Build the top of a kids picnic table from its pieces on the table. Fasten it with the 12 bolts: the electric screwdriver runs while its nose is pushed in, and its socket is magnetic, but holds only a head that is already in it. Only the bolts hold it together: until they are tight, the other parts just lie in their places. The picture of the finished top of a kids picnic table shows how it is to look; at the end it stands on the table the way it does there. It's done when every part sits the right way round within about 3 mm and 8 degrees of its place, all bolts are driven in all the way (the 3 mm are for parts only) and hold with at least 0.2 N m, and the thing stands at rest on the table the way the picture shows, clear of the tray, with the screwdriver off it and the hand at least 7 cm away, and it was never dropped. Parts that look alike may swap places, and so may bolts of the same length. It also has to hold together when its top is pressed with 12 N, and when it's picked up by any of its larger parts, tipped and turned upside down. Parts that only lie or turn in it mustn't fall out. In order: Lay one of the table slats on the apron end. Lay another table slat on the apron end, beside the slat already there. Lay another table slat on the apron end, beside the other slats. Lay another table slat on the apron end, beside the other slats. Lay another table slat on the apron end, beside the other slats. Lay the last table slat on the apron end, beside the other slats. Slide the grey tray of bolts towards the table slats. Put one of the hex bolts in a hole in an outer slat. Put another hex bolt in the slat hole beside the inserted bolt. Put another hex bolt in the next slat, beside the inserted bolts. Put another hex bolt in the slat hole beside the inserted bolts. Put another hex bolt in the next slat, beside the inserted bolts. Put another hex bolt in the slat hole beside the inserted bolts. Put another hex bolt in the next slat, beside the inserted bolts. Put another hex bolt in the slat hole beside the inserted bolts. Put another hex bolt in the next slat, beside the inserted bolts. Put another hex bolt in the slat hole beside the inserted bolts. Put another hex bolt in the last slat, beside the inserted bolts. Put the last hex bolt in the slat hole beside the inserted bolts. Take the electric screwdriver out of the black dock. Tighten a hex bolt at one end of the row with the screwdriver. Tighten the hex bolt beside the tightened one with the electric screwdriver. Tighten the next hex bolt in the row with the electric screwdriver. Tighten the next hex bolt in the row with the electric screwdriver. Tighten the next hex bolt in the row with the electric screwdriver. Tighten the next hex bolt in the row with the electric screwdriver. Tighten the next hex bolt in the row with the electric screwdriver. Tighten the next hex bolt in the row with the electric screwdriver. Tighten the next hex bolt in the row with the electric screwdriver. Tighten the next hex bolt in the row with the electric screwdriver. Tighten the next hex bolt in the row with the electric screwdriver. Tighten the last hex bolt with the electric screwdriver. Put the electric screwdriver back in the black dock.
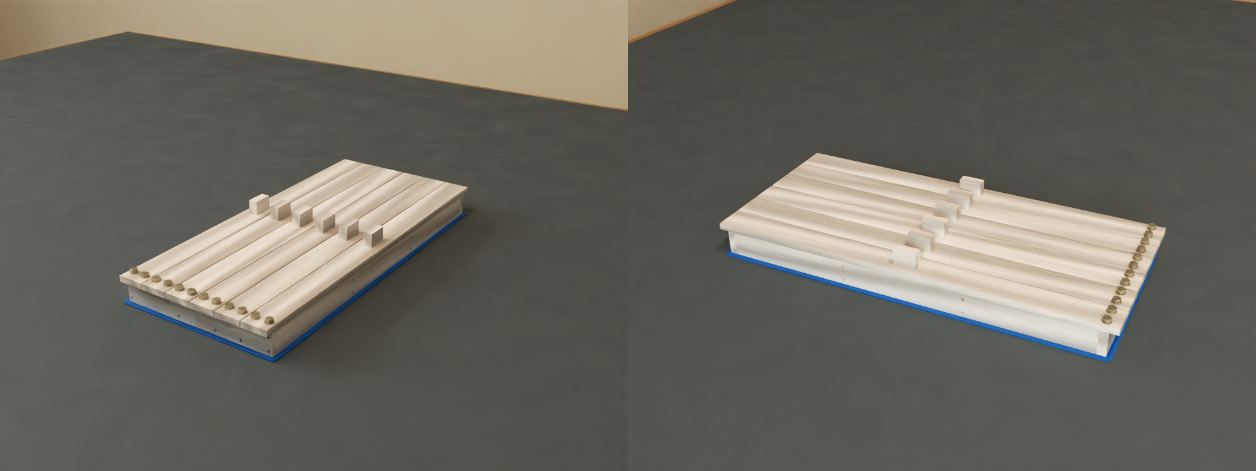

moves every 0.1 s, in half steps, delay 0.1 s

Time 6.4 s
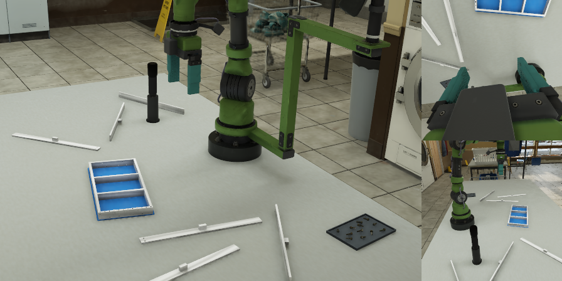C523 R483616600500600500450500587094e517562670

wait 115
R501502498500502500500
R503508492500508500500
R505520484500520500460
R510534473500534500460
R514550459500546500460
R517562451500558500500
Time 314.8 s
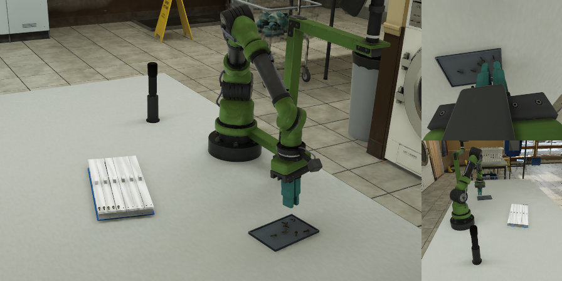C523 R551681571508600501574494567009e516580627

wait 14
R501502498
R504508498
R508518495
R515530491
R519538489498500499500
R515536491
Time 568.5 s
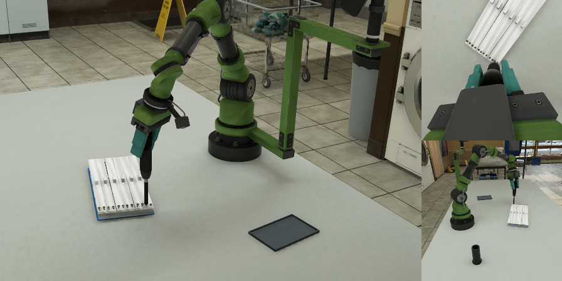C523 R458650577472595516550500587037e501575639

hold
hold
hold
hold
R499510502
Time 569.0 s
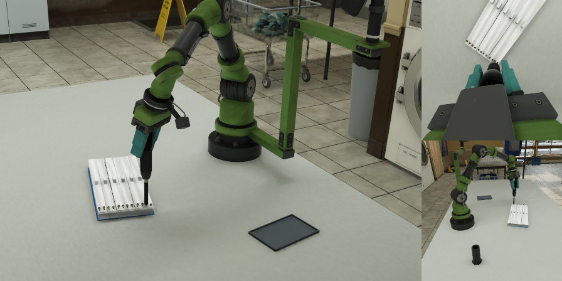C523 R458650577472595515550501587037e501575639

hold
hold
hold
hold
hold
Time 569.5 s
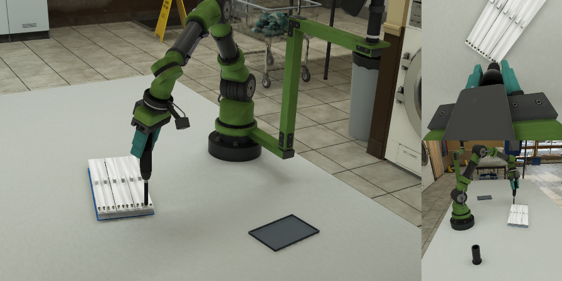C523 R458651577472595516550500587037e501575639

R501510503
hold
hold
hold
hold
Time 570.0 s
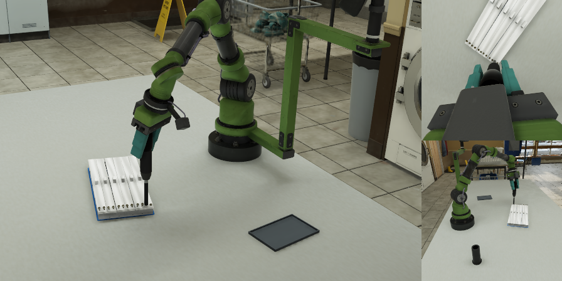C523 R458651577472595515550501587037e501575639

R499510502
hold
hold
hold
hold
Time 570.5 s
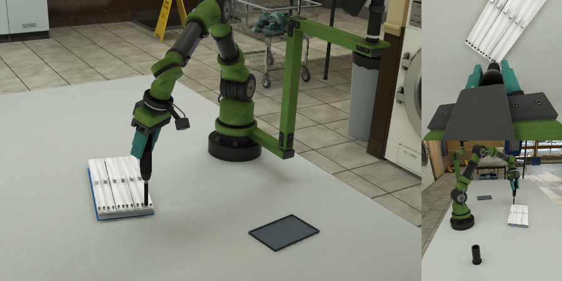C523 R458651577472595516550500587037e501575639

hold
R501510503
hold
hold
hold
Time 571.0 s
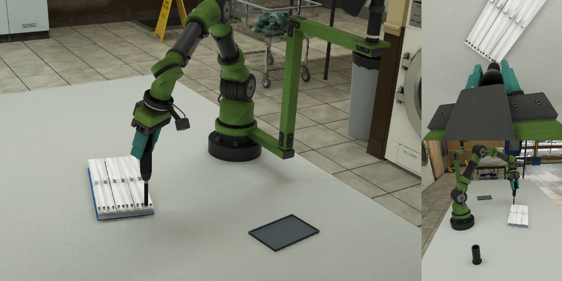C523 R458651577472595515550501587037e501575639

hold
R499510502
hold
hold
hold
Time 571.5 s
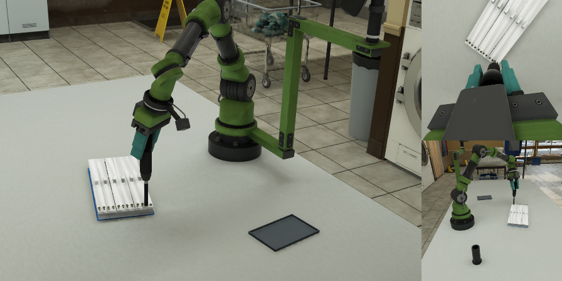C523 R458651577472595515549500587037e501575639

hold
hold
hold
hold
Re531502482
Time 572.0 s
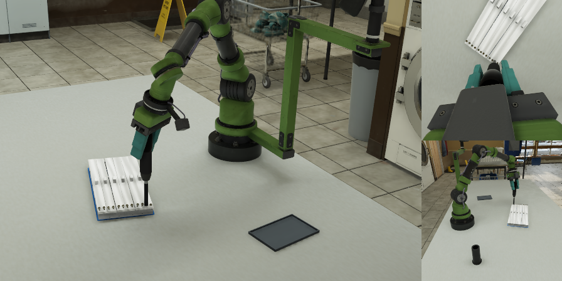C523 R458651577472595516550500587037e501575639

hold
R502508501
hold
hold
hold
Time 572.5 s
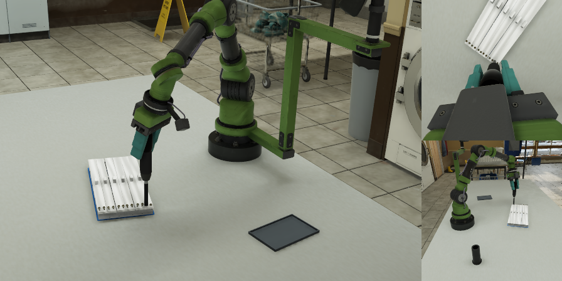C523 R458651577472595516550500587037e505575637

hold
hold
hold
hold
hold
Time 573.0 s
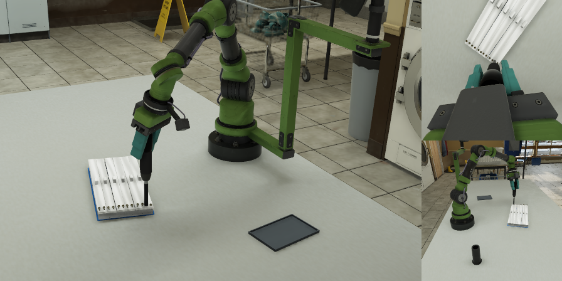C523 R458651577472595516550500587037e505575637

R502506501502498501500
R500502500502492501500
R500498500503490499500
R500492500501494498500
R500490500
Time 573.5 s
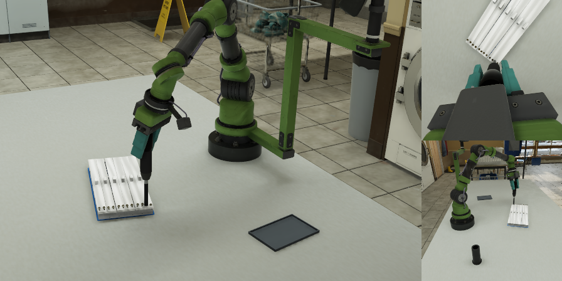C523 R458650577471595515546500589037e505575637

R500488500500502500500
R497488501500504500500
R494492498500506500500
R489494498500506500500
R488494497498506499500
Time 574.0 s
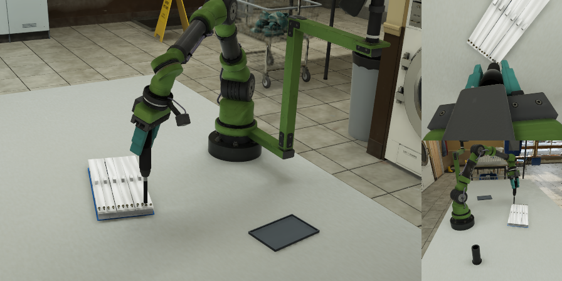C523 R458648577472595516548500588037e505575637

R489496498
hold
hold
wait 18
R501500498
R501502498
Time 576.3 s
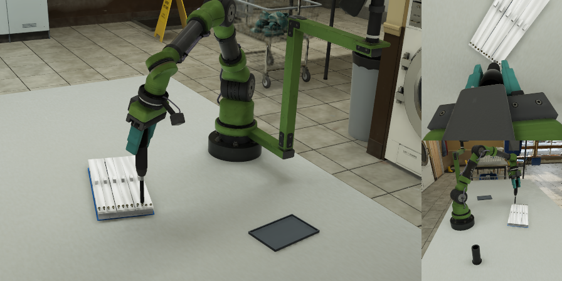C523 R456648577473595516550500587037e504576636

R502504501
R502504501
hold
R500502500
hold
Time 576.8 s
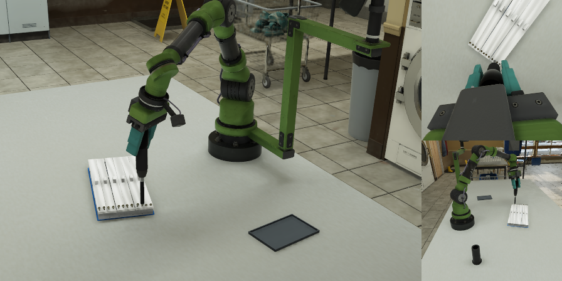C523 R456649577472595516550500587037e504576636

hold
hold
hold
hold
hold
hold
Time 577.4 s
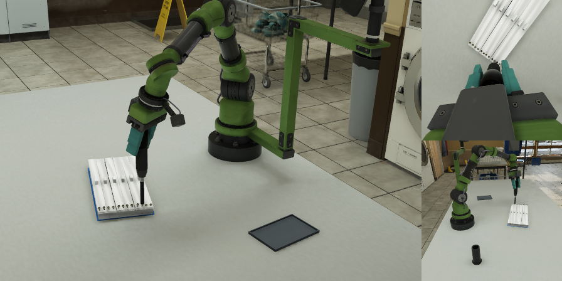C523 R456649577472595516550500587037e504576636

hold
R500500500
hold
R497500501
hold
R496500502
hold
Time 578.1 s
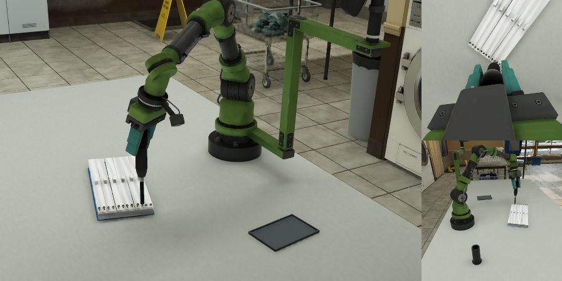C523 R456649577473595515550500587037e504576636

R497500501
hold
R500500500
hold
R500504500
R500508500
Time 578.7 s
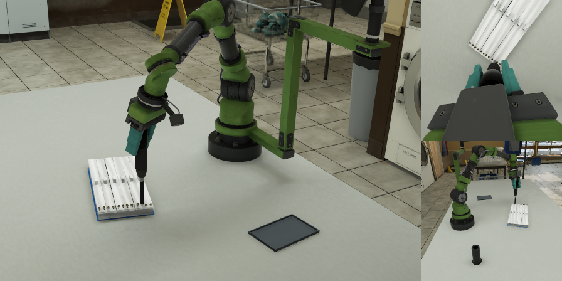C523 R456649577473595515550500587037e504576636

R502510501
R501510503
hold
R499508502
hold
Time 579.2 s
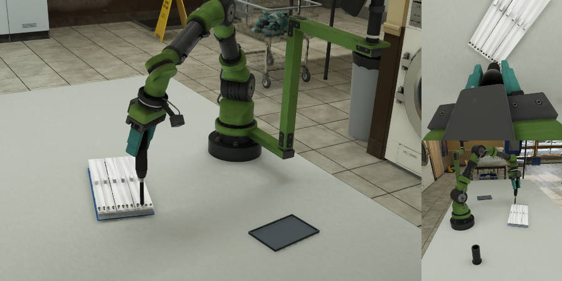C523 R456650577473595515550501587037e504576637

hold
hold
hold
hold
hold
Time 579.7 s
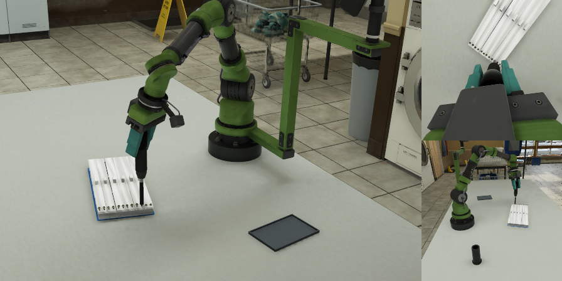C523 R456650577473595515550501587037e504576636

hold
hold
hold
hold
hold
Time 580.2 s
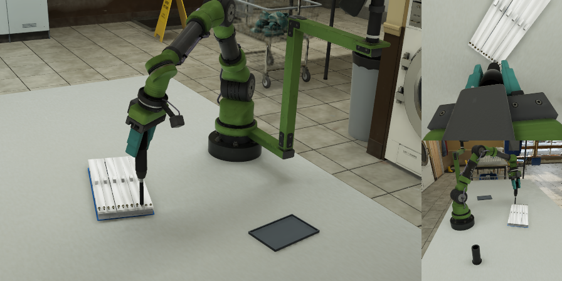C523 R456650577473595515550501587037e504576636

hold
hold
hold
hold
hold
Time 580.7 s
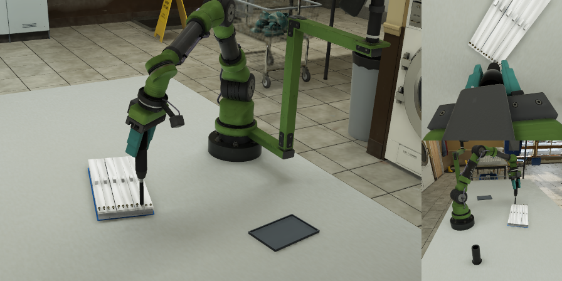C523 R456650577473595515550501587037e504576636

hold
hold
R501508503
hold
R502508501
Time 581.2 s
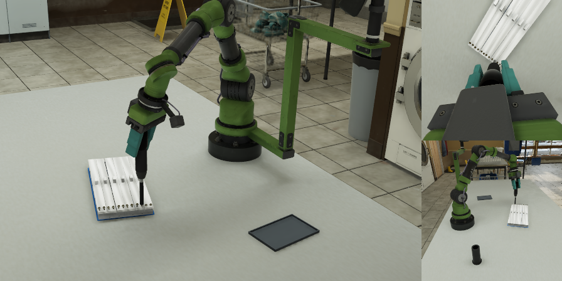C523 R456650577473595515550501587037e504576637

hold
R501510503
hold
hold
R500508500
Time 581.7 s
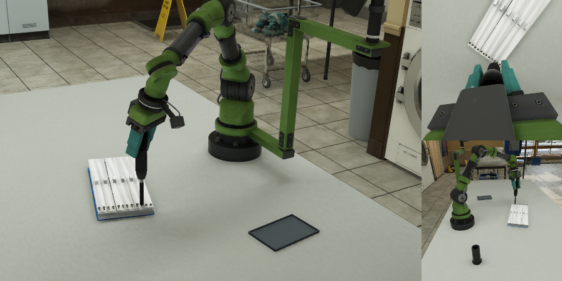C523 R456650577473595515550501587037e504576637

hold
hold
R501510503
hold
hold
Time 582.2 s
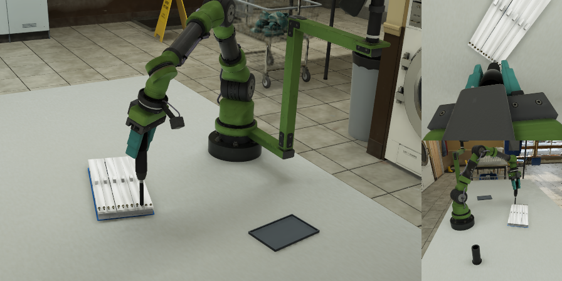C523 R456650577473595515550501587037e504576636

hold
hold
hold
hold
hold
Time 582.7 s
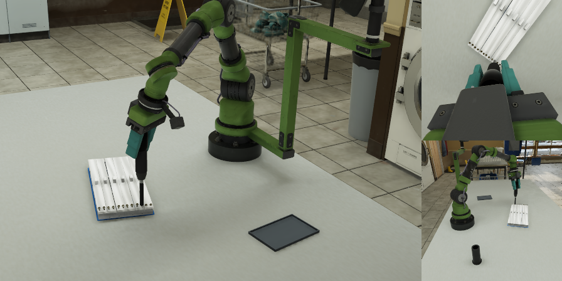C523 R456651577473595515550501587037e504576636

R501510503
hold
hold
hold
hold
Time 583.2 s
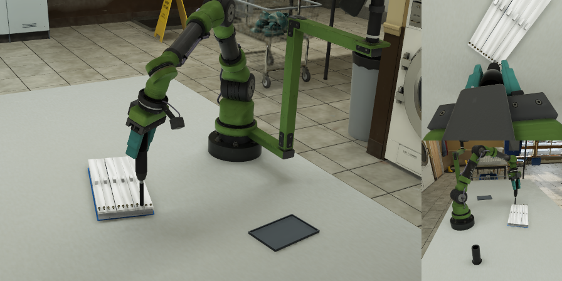C523 R456651577473595515550501587037e504576636

hold
R500510500
hold
hold
R501508503
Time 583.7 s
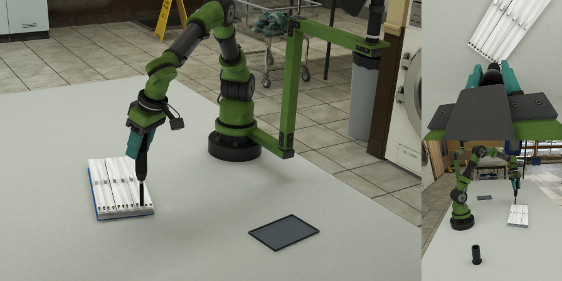C523 R456651577473595515550500587037e503576636

hold
hold
hold
hold
R501510503
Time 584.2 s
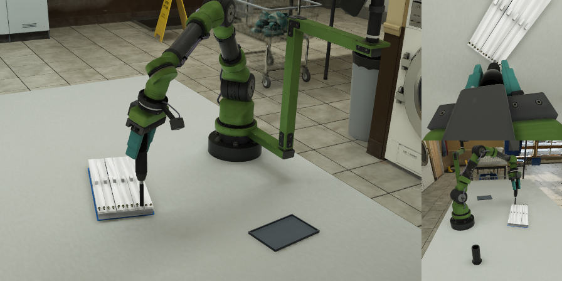C523 R456651577473595515550501587037e503576636

hold
hold
hold
hold
R502508501503502499500
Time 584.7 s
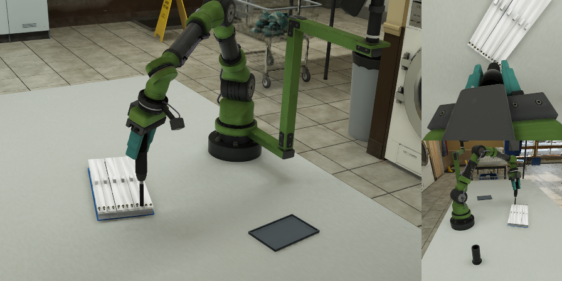C523 R456651577473595515549501587037e503576636

hold
hold
R501510503
hold
Re519504486
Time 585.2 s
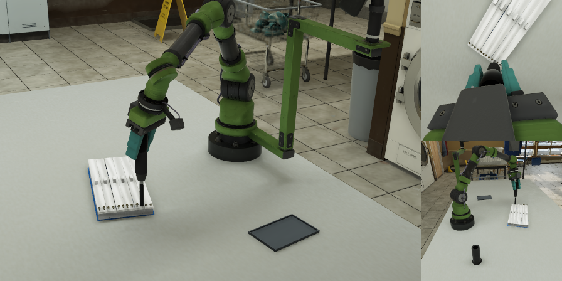C523 R456651577473595515550501587037e503576636

hold
hold
hold
hold
hold
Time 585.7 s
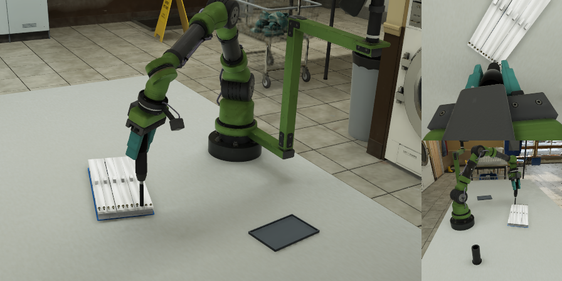C523 R456651577473595515550501587037e506576635

hold
hold
hold
hold
hold
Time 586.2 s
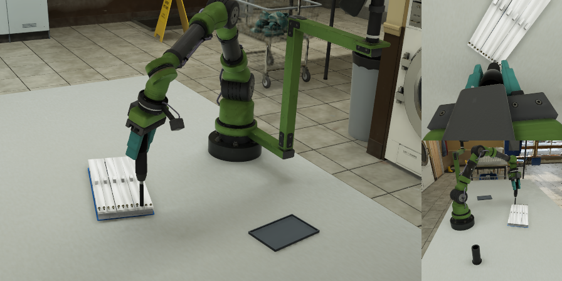C523 R456651577473595515550501587037e506576635

hold
hold
hold
hold
hold
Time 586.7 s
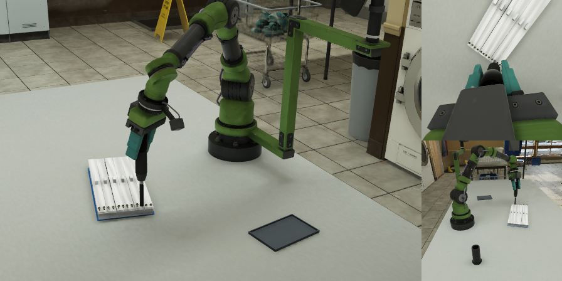C523 R456651577473595515550501587037e506576635

hold
hold
hold
R502506501503498499500
R500500500503490499500
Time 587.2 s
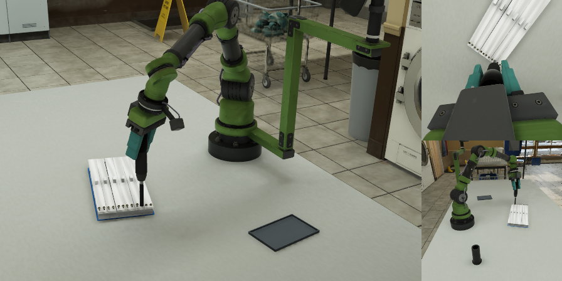C523 R456651577473595515550501587037e506576635

R501496498502488501500
R500490500500494500500
R500488500
R500486500501504498500
R498488499500506500500
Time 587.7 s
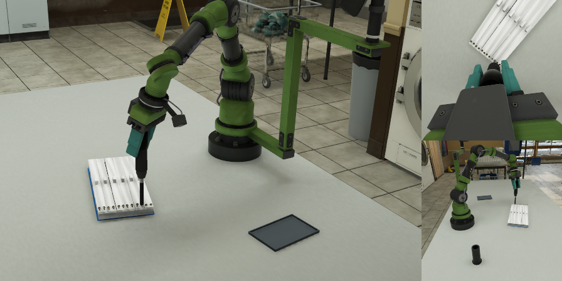C523 R456649576472595515546500589037e506576635

R492492497500506500500
R488492497
R487496499500504500500
R491498499500504500500
hold
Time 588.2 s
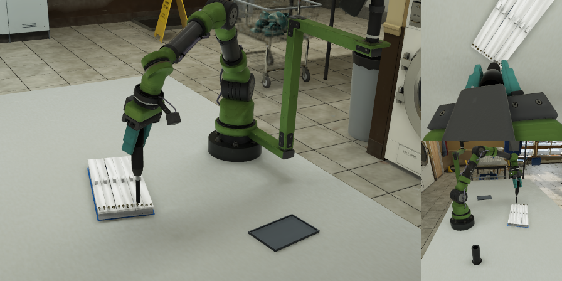C523 R453648576473595516550500587037e505577634

hold
R501498498
hold
hold
hold
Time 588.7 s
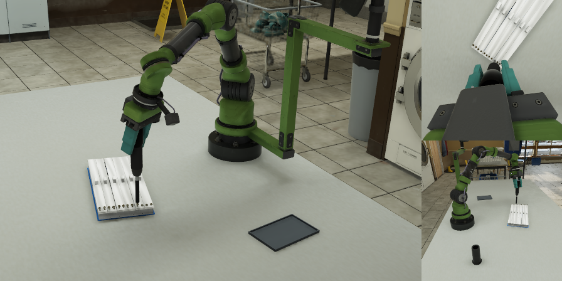C523 R453648576473595516550500587037e505577634

hold
hold
hold
hold
hold
